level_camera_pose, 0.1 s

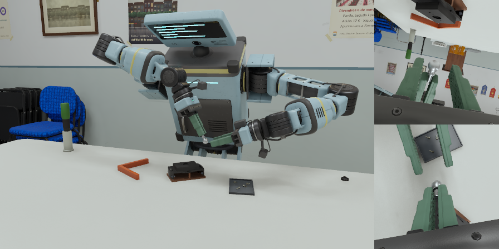R 48 228 987, 45 87 -21, -35 -5 -93, 6. L 96 257 967, -89 34 29, -31 0 -95, 36. Base. Camera 397, 0 20 98, 100 0 0
R512557497545587479465495407006 L524564492411534529469500405036 B500500500

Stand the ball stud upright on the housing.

R510557498539590481457499410000 L530562490411534529469500405036
